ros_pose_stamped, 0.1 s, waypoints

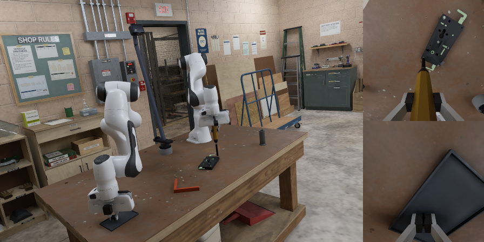R 477 -715 16, 0 0 -100, 76 65 0, 3. L 442 74 205, 0 1 -100, -66 -75 -1, 28. Camera 1510 -1163 643, -73 66 -21, 69 72 -13
right_pose: {position: {x: 0.4770, y: -0.7145, z: 0.0161}, orientation: {x: -0.419, y: -0.908, z: 0.000, w: 0.002}}
right_gripper: {position: 0.0033}
left_pose: {position: {x: 0.4419, y: 0.0744, z: 0.2053}, orientation: {x: -0.935, y: 0.355, z: 0.001, w: 0.005}}
left_gripper: {position: 0.0279}

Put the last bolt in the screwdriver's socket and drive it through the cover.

right_pose: {position: {x: 0.4768, y: -0.7136, z: 0.0294}, orientation: {x: -0.418, y: -0.909, z: 0.000, w: 0.001}}
right_gripper: {position: 0.0057}
left_pose: {position: {x: 0.4425, y: 0.0703, z: 0.2226}, orientation: {x: -0.934, y: 0.356, z: 0.001, w: 0.006}}
left_gripper: {position: 0.0001}
